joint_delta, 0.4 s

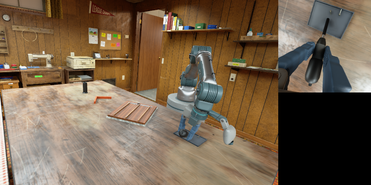R joints -37 54 62 -9 79 34, 568 361 823, -11 -27 -96, -11 96 -26, 30. Torso joints 54. Base. Camera 1193 682 1213, -64 -71 -28, -75 66 7

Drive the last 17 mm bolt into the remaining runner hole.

R486523465462540552491 B500500500
